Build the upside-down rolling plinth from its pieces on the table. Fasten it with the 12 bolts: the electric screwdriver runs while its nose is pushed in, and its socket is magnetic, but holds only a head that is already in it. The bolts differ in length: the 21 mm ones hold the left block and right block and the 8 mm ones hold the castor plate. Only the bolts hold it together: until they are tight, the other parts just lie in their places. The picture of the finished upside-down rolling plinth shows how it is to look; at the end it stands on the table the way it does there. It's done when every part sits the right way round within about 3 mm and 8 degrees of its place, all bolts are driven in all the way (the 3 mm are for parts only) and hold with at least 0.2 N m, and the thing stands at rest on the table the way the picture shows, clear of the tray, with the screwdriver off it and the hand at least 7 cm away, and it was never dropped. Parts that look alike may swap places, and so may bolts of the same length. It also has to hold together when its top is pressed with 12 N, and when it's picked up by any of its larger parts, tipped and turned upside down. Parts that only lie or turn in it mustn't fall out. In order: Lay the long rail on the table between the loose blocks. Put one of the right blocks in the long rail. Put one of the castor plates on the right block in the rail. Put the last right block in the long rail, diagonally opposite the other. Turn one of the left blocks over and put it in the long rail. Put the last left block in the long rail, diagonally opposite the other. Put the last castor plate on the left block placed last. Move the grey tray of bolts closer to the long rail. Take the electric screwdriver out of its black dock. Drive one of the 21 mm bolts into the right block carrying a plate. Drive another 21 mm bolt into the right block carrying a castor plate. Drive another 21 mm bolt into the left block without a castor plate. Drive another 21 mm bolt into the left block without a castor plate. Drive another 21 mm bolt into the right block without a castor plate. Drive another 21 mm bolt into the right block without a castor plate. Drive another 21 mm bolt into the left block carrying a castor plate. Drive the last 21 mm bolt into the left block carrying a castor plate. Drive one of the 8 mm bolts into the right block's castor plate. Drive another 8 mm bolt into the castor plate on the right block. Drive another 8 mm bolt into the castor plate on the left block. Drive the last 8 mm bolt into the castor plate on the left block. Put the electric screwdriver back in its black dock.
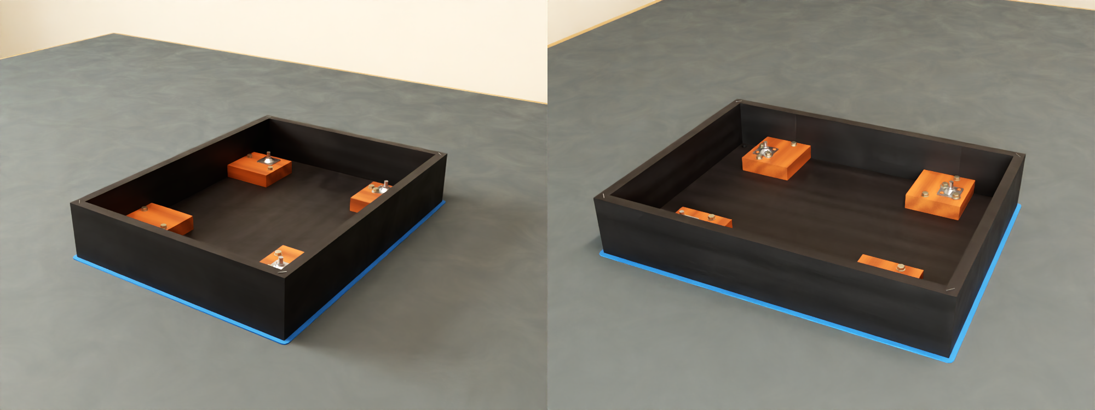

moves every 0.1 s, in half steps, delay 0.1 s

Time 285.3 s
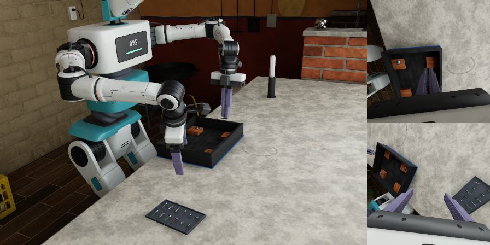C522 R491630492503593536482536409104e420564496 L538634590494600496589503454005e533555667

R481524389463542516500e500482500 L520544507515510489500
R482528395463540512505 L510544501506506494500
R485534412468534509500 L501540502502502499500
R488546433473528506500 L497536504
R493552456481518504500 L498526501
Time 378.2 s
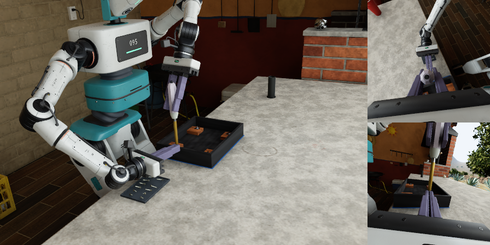C522 R489639537567504574575499433002e388587498 L485602533473590465425503566028e506522628

hold
hold
L498504501
L498502501
L500498500
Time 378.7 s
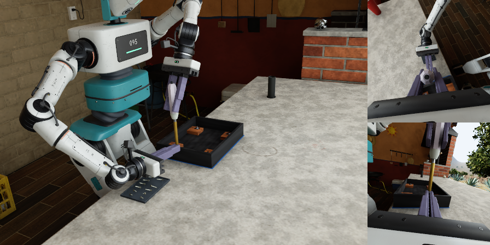C522 R489639537567503575575499433002e388587498 L485602533473590465424503565028e505522628

L500496500
hold
L500500500
hold
hold
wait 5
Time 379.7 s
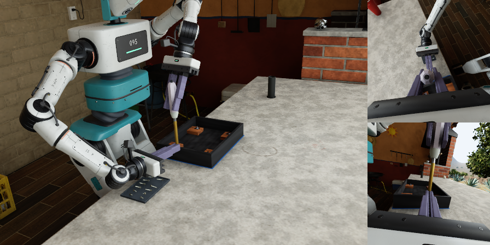C522 R489638537567503575575499433001e388587498 L485601533473590465425503566028e505522628

hold
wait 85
R500500500500500500515
R500500500500500500508
hold
hold
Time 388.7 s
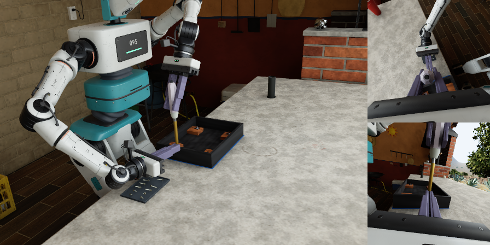C522 R489638537567503575575499433008e388587498 L485601533473590466425503566028e505522628

R498498501
hold
L503498501
R496500497 L504498503
R492500493499500503500 L509498508
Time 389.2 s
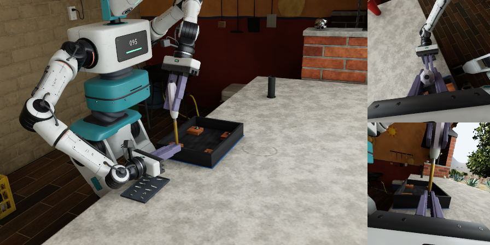C522 R489638537567503575575499434010e388587498 L485601533473590465425503566028e506522629

R488502491499500510500 L520496516
R484504488496502518500 L537496525
R480506486495502528500 L550496536
R479510482494504538500 L562500545501500502500
R477512483493508548500 L571502552
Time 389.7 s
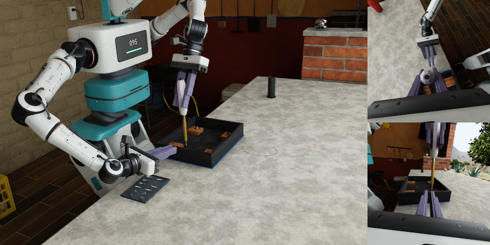C522 R484640533566520573572512432008e382579497 L496601541473590465425503566028e512522637

R476512482491510553500 L569506549e530506541
R474512482490512556500 L560512537501500502500
R474514482489516557500 L546520525
R473512481488520555500 L531528515
R470510480487522554500 L517530506
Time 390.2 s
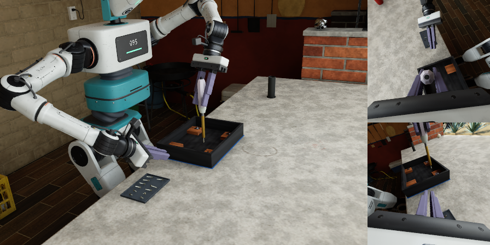C522 R476643528554559560548537421008e374567496 L511606550472590466425501566028e519526644

R471510477486524552500 L507526501
R472510475483526551500 L503518498
R470512476482530549500 L499510498
R470510476478532547500e519484494
R472508475477532545500
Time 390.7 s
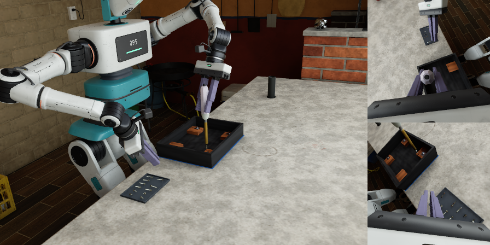C522 R468645522532588536507536407008e375562496 L512610550472590466425502566028e520528643

R471506473475534542500
R470506476473536538500
R472506479475534533500 L500498500
R476510482477530529500e546490492
R482510485481524522500 Le497502499
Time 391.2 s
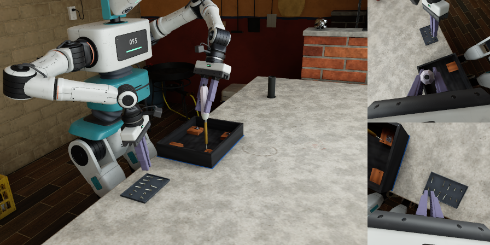C522 R460647516507599508469510406008e385560494 L512610550472590466425502566028e520527643

R488512491487516514500e532496496
R493510495493510508500
R498506497
R496510500499500503500
hold
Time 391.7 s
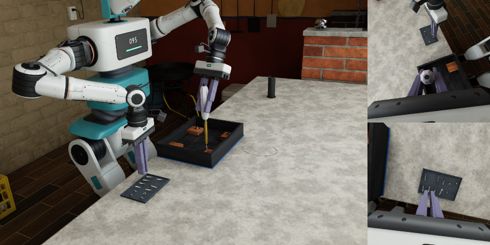C522 R459650514499600501460500408008e390560493 L512611550472590466425502566028e520527643

hold
hold
hold
hold
hold
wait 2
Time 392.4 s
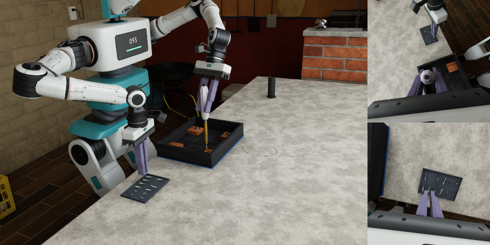C522 R459650514499600501461500408008e390560493 L512611550472590466425502566028e520527643

hold
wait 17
L501500502
L501502502
L500504500
L500506500
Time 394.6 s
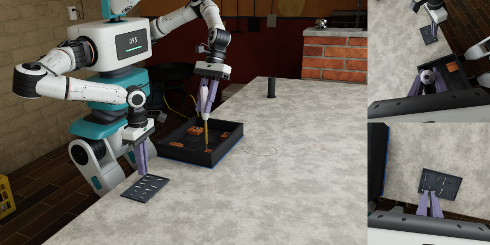C522 R459650514499600501461500408008e390560493 L512611550472590466425502566028e520527643

L500504500
hold
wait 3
L500500500
hold
hold
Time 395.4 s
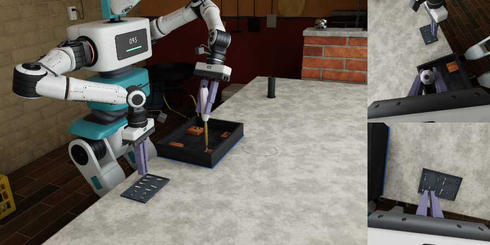C522 R459650514499600501461500408008e390560493 L512612550472590466425502566028e520528643

hold
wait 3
L500502500
L500506500
L500506500
L500504500
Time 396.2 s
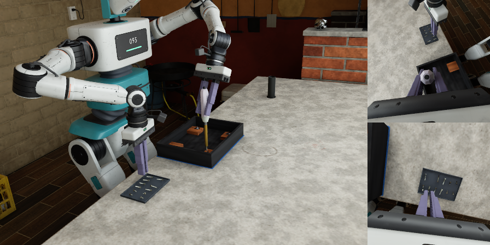C522 R459650514499600501461500408008e390560493 L512613550472590466425501566028e520528643

L500504500
hold
L501500502
hold
hold
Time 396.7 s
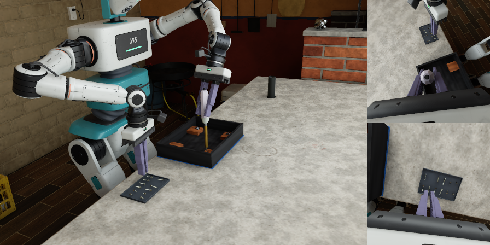C522 R458650514499600501461500408008e390560493 L512614550472590466425501566028e520529643

hold
hold
hold
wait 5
R500504500 L500502500
R502510499 L500504500
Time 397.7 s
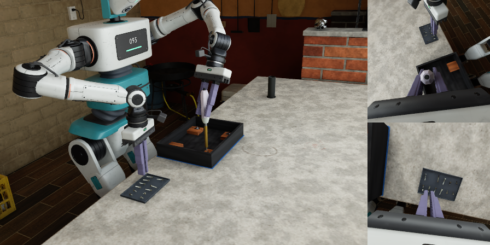C522 R459650514499600501461500408008e390560493 L512614550472590466425501566028e521529643

R503516498 L502508499
R503522498 L502512499
R503524496 L502512499
R501520497 L500508500
R500514500 L500510500
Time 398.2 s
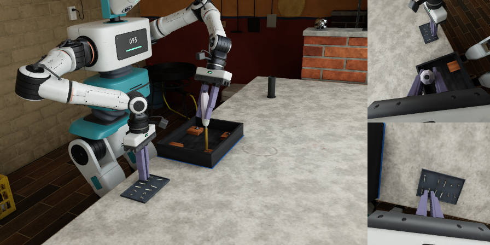C522 R459656514499600501461500408008e392562493 L512617550472590466425501566028e521530642

R502508499500500500503 L500512500
R502504499500500500503
R500502500500500500503 L498508501
R500502500500500500496 L498508501
hold
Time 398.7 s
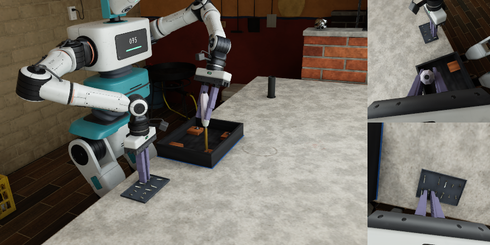C522 R459657514499600501461500408011e393562493 L512617550472590466425501566028e521530642

hold
L500510500
hold
hold
R502500499
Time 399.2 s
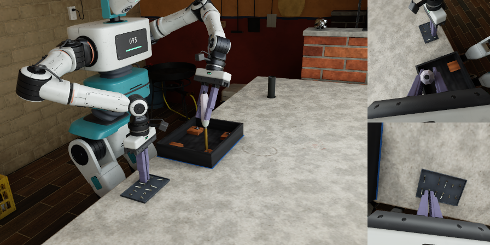C522 R459657514499600501461500408005e393562493 L512617550472590466425501566028e521530642

R503500498 L499510498
hold
R503500498
R502502499
R502504499500500500495
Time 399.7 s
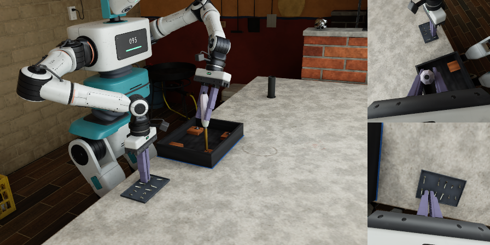C522 R460657513499600501461500408005e393562493 L512618550472590466425501566028e521531641

R500504500 L498510501
hold
L500508500
hold
hold
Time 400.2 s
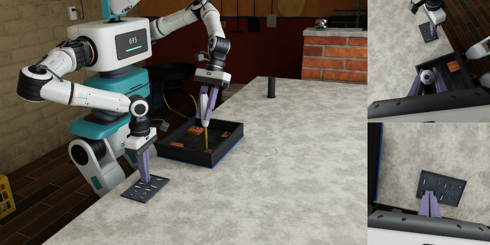C522 R460657513499600501461500408002e393562493 L512618550472590466425501566028e521531642

hold
hold
hold
L500510500
hold
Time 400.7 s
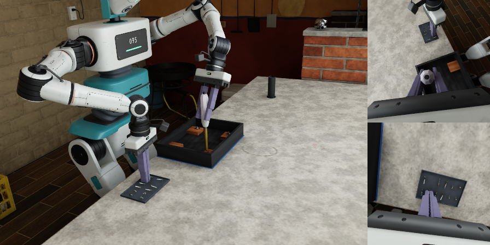C522 R460657513499600501461500408002e393562493 L512618550472590466425501566028e521531642

hold
hold
R500500500 L500510500
R500496500
R503488501
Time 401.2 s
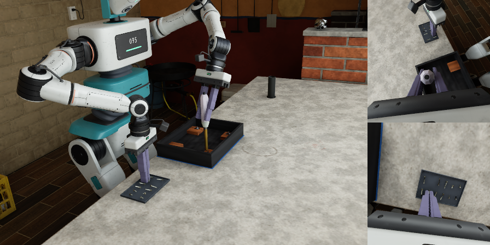C522 R460657513499600501461500408002e393562493 L512618550472590466425501566028e521531642

R504478503502498499500 L500510500
R506474506506494494500
R511474508510488490500 L502510499
R515480510514482485500
R520486514519476478500 L500510500
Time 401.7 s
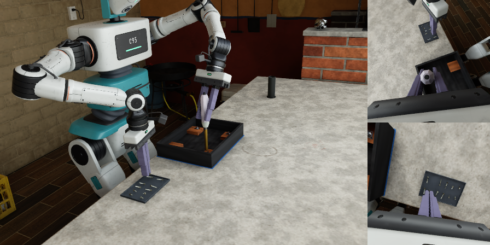C522 R462651515506599508469509405002e388561493 L512618550472590466425501566028e521531641

R521490518522472474500
R524492518523470471500 L500510500
R525492520521470468500
R525492520520472466500 L500510500
R525492520519472464500
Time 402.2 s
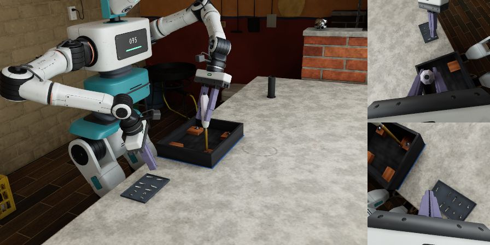C522 R468648521528590532502533406002e378562495 L512619550472590466425501566028e521531641

R524490518518472462500 L500510500
R521490518516474463500
R520490519515476462500 L500510500
R521490520513476458500
R521490518512478456500
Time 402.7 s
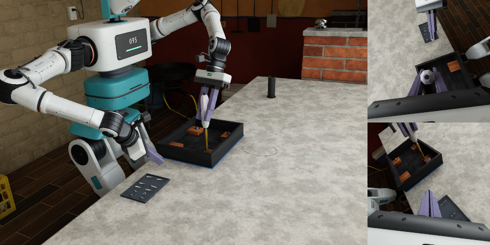C522 R475645526547570554538539416002e375565496 L512619550472590466425501566028e521531641

R523488517512480456500
R523488517511482455500 L500510500
R523488517508484454500
R523486517508486454500 L498510501
R521486518507488452500
